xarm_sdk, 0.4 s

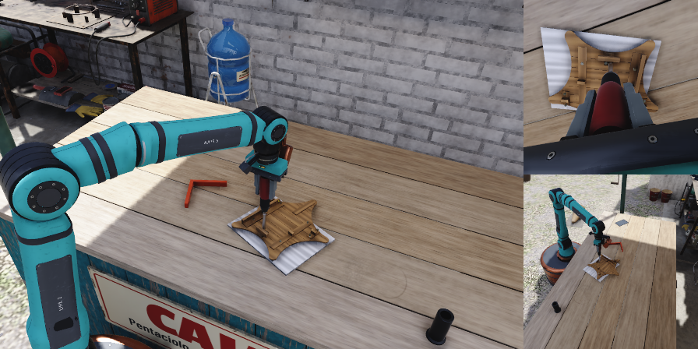R 613 -299 937, -1 0 -100, 8 100 0, 34. Base. Camera -267 -667 1732, 73 32 -61, 41 -91 2
arm.set_servo_cartesian([612.5, -298.5, 937.5, -179.9, -0.6, 175.3])
arm.set_gripper_position(263)
base.move(0.0, 0.0, 0.0)

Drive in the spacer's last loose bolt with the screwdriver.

arm.set_servo_cartesian([611.5, -298.2, 932.1, -179.9, -0.4, 175.3])
arm.set_gripper_position(188)
